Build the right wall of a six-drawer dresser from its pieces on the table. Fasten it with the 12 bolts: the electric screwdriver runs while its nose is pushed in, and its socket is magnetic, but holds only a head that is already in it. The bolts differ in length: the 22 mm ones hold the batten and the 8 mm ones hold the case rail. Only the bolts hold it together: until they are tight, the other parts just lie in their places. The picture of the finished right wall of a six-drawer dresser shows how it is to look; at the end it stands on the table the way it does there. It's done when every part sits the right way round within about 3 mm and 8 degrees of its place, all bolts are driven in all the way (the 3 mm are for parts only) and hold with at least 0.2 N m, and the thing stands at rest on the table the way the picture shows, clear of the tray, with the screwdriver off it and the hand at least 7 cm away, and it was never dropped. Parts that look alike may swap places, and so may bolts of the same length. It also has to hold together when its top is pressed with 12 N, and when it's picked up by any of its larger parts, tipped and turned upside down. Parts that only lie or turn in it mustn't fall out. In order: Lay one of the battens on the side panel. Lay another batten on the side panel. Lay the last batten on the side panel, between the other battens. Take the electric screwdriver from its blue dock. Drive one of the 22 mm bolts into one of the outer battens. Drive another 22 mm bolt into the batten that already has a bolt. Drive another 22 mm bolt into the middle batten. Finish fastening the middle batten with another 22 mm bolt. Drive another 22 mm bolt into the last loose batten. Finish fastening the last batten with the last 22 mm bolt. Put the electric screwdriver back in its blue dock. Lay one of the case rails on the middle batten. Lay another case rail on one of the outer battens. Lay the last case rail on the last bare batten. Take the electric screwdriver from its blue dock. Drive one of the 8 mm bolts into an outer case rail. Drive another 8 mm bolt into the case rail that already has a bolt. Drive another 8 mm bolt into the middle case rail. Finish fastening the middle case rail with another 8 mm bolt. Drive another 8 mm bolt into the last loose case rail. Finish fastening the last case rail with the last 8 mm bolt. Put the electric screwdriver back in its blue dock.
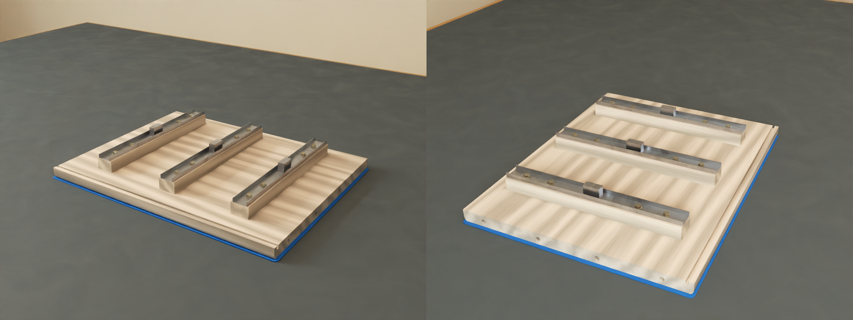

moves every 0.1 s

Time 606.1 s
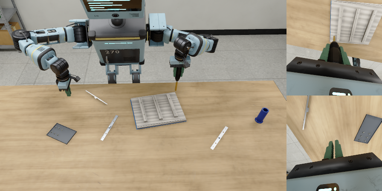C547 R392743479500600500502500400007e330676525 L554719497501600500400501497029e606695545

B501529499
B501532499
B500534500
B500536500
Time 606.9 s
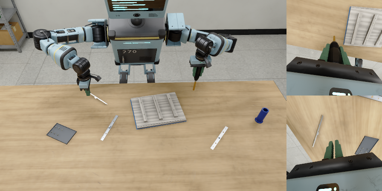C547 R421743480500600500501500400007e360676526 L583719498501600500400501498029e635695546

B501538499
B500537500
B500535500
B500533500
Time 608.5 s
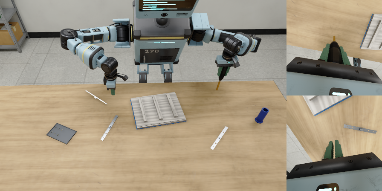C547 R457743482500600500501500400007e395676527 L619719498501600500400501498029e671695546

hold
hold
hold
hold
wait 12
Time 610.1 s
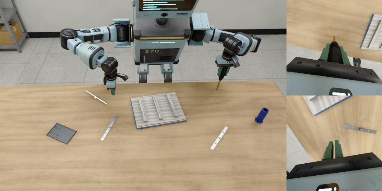C547 R457743482500600500501500400007e395676527 L619719499501600500400501498029e671695546

L505493497
L511485493e501491501
L516478490e501486501
L519473489e501480502
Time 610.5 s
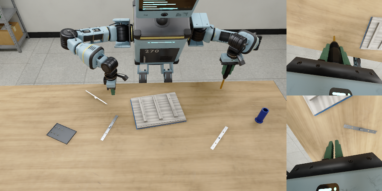C547 R457743482500600500501500400007e395675527 L624712495501600501400501498029e671692547

L520472489e501476503
Re500502500 L521471486e500473503
L522472484e498473501
Re500503501 L526472481e497474500
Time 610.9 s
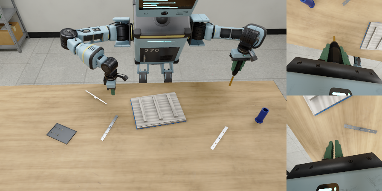C547 R457742481500600500501500400007e395675527 L633700489501600501400501498029e671681547

L530475479e496475500
L538476477e495477498
L540476476e494479496
L541491475
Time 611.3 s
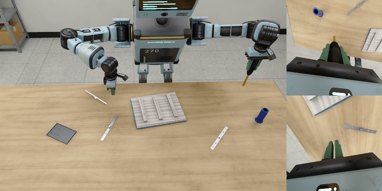C547 R457743482500600500501500400007e395675527 L649692479501600501400501498029e669672546

L542499473
L540507473e494496487
L538516474
L536521475
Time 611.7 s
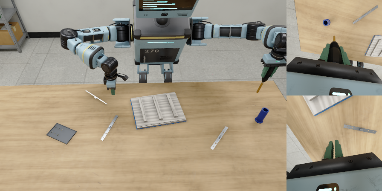C547 R457743482500600500501500400007e395675527 L666696468500600501400500498029e666670540

L534526476
L530526477
L526524480
L519521485499500499500
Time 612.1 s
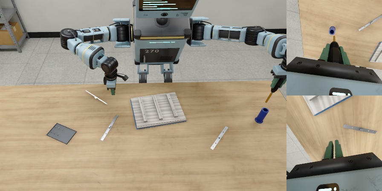C547 R457743482500600500501500400007e395675527 L679707459501600501400501498029e663673533

L512519490
L505514495
hold
L499501500
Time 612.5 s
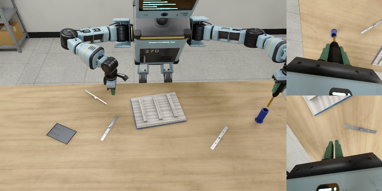C547 R457743482500600500501500400007e395675527 L681711457501600500400501498029e662675530

hold
hold
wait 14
L500501500
L501511501e502501503
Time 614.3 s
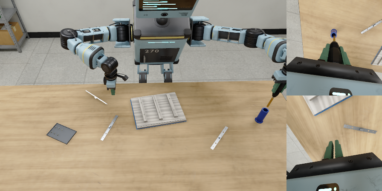C547 R457743482500600500501500400007e395675527 L681712457501600500400501498029e662675531

L502522502
L502531502
L502536501
L501540500
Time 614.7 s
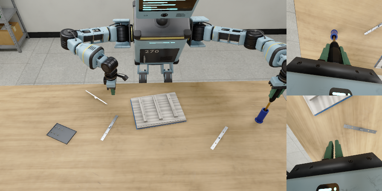C547 R457743482500600500501500400007e395676528 L682725458501600500400501498029e664680533

L500538499
L500534500
L501527501
L500517501
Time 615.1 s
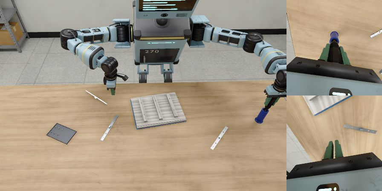C547 R457743482500600500501500400007e395676528 L682740458501600500400501497029e665685534

L499510501e500500500
Re500499500 L499507500
L499507500e500500499
Re499505500 L500506501
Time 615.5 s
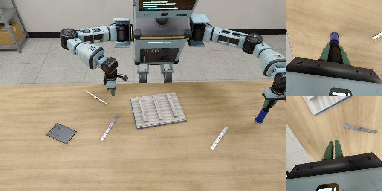C547 R457743482500600501501501400007e395675527 L682744458502600500400502497029e665687534

hold
hold
hold
hold
hold
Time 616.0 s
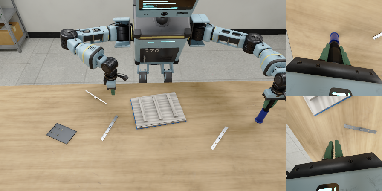C547 R457743482500600500501500400007e395676527 L682744458501600500400501497029e665686534

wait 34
L499500500500500500521
hold
hold
hold
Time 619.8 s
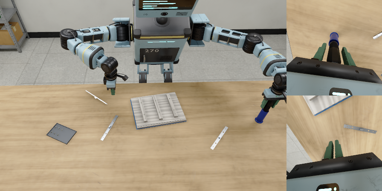C547 R457743482500600500501500400007e395676527 L682744458502600500400502498050e665686534

hold
hold
L500497501
L500485502
L500471502
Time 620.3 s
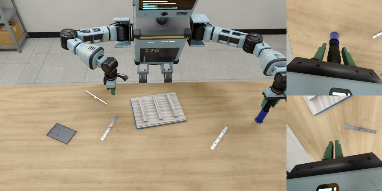C547 R457743482500600500501500400007e395676527 L682742458502600500400502498050e665686534

L501461502
L501456501501499500500e496482496
L498456498501495500500
L490461494500488500500
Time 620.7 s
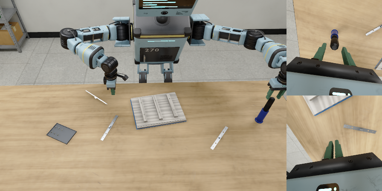C547 R457743481500600500501500400007e395675527 L682723458501600500400501494050e664679533

L475476488500474501500
L462488481500462501484e489492485
Re500503501 L456499478500456500500
L455504477500454500500e486497482
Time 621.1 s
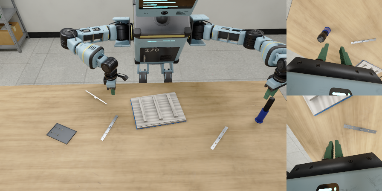C547 R457743482500600500501500400007e395675527 L667717451501600500415501447034e660676527

L455512478500454501500
L453515478498453500500
L455526480500455500500e485505481
L456527479500457501500
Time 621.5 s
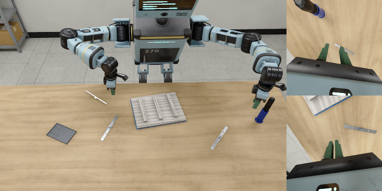C547 R457743482500600500501500400007e395675527 L648724441501600501467501406034e654677519

L459530481499459501500
L462533484499461500500
L466534485499464500500e483510483
Re500502500 L467536485499465501500
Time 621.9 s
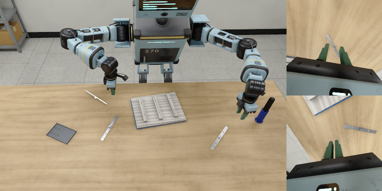C547 R457743482500600500501500400007e395675527 L632738434500600500524500403034e646681510

L468538485499466501500
L469542485500469500500e476517481
L471536484499472500500
L476534487500476500500
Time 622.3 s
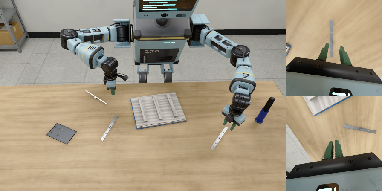C547 R457743482500600500501500400007e395676528 L618755427500600500566500425034e636688502

L485526492500484500500
L492520497499492500500
L497511500499497500500
L499504500
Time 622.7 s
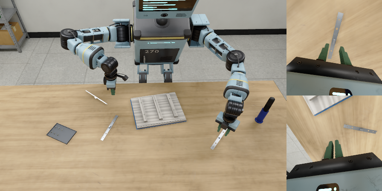C547 R457743482500600500501500400007e395676528 L614764425500600500577500436034e631693500

hold
hold
hold
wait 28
L500506501500500500478
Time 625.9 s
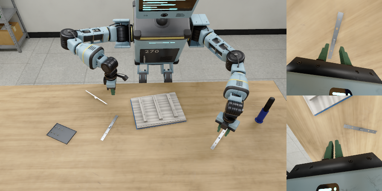C547 R457743482500600500501500400007e395676528 L614764425500600499577500436034e631693500

L501516502
L502522503500501500500
L501521501
L500517500
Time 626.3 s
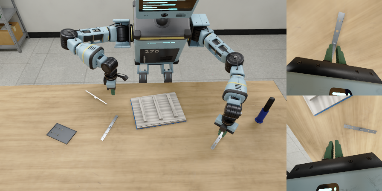C547 R457743482500600500501500400007e395676528 L614772426500600500576500435012e631697500

L499514500
L499510500
hold
hold
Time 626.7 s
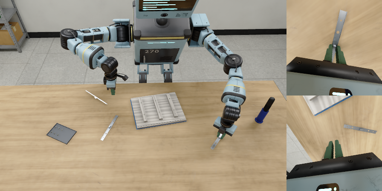C547 R457743482500600500501500400007e395676528 L614775426500600499576500435012e630700499

L500502500500500501488
hold
hold
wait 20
L500498500
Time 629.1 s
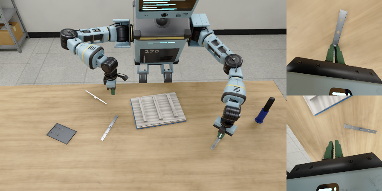C547 R457743482500600500501500400007e395676528 L614775426499600499576500435007e630700500

L500488500e500490499
L496475501500504500500
L486466506500510500500
L476469515501517499500
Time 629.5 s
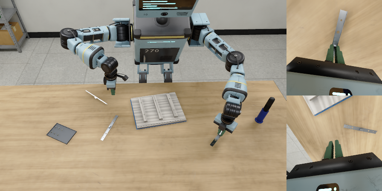C547 R457743482500600500501500400007e395675527 L611767427499600499572500430007e632694500

L467473521501525499500
L462481525501529500500e508485504
L460486526500531501500
L459489526501531500500
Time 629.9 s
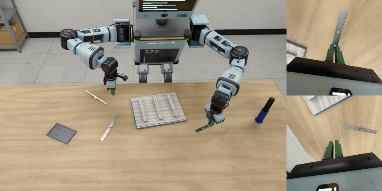C547 R457743482500600500501500400007e395676528 L596758437500600500538500407007e636688502

L457488525501531500500
L457492525501532500500e492492496
L458494525500532501500
L458496527500532500500
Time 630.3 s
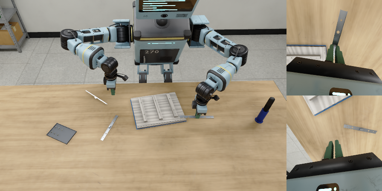C547 R457743482500600500501500400007e395676528 L577754448500600500491500400007e633685501

L457497529500532500500
L458498529501531500500e483496492
L458501528501532500500
L459503526500532500500
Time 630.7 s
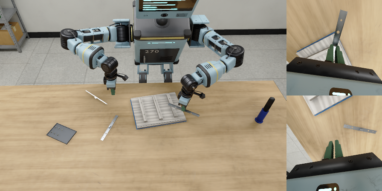C547 R457743482500600500501500400007e395676528 L559753461500600500446500416007e626683497

L460506526500532500500
L459506526500532501500e473502490
L459508526501531500500
L462509524500529500500
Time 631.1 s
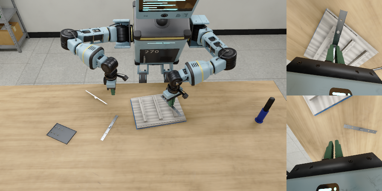C547 R457743482500600500501500400007e395676528 L541756472501600501413501451007e614685493

L466509521500526500500
L473509517500521501500
L484512510500512501500
L493512504500505500500
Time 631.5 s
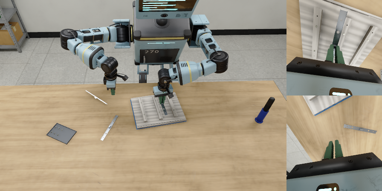C547 R457743482500600500501500400007e395676528 L530760480500600500402500480007e605688491

hold
L500502500
L500500500500500500500e500496500
hold
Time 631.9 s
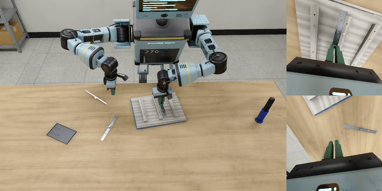C547 R457743482500600500501500400007e395676528 L529762480500600500402500481007e604689491

hold
hold
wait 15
L499500500
L493504499
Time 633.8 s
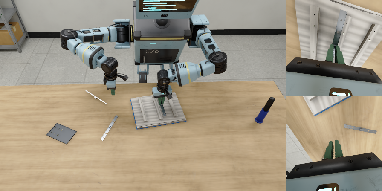C547 R457743482500600500501500400007e395676528 L529762480500600500402501481007e604689491

L486509498
L486512498500501500500
L490511500
L496507501
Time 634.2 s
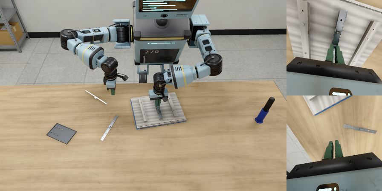C547 R457743482500600500501500400007e395676528 L524767480501600501402501482007e598692490

L499504501
L500502500
L500502499
hold
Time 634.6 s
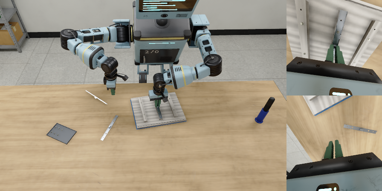C547 R457743482500600500501500400007e395676528 L524768480500600501402501482007e598693490

L501500499
L501501499
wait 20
L501501500
L501501501
L501501502
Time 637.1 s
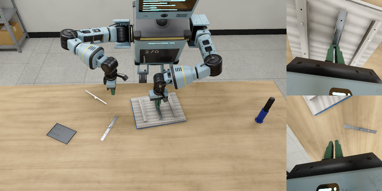C547 R457743482500600500501500400007e395676528 L524768480500600501402500482007e598693490

L501502502500500500500
L500502501
L499502499
hold
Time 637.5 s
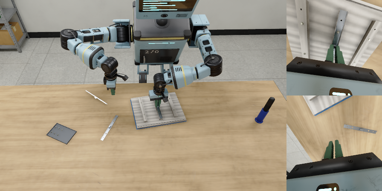C547 R457743482500600500501500400007e395676528 L524768480500600501402500482007e598693490

L499502499
L500502500
L501502501
L502502502
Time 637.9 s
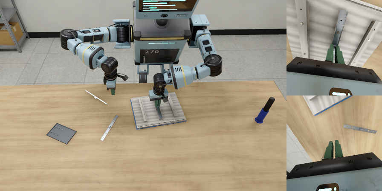C547 R457743482500600500501500400007e395676528 L524768480500600501402500482007e598693490

hold
L500502501
L498502501
L497502501
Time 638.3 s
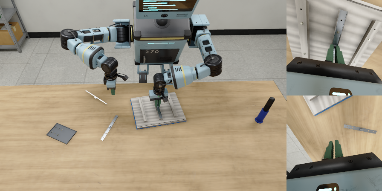C547 R457743482500600500501500400007e395676528 L524768480500600501402500482007e598693490

hold
L499501500
L502501500
L503501499
hold
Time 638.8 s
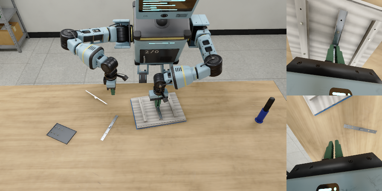C547 R457743482500600500501500400007e395676528 L524768480500600501402500482007e599693490

L501501500
L499501502
hold
L499501502
hold
L500501501
